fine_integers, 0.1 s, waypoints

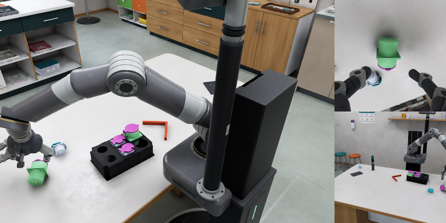R 553 478 133, 37 -11 -92, 60 79 15, 79, tips 0 -52 175, 30 125 157, 0 50 178, -30 124 157. Base. Camera -377 686 915, 57 -59 -57, -71 -70 1
55306,47836,13340,9145,25940,311,7897,0,-5209,17544,3034,12459,15688,0,5018,17766,-3034,12412,15701,0,0,0

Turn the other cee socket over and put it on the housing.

56745,46863,13528,10416,28402,1726,7935,0,-5258,17546,3034,12473,15714,0,5057,17768,-3034,12425,15687,6,1,9
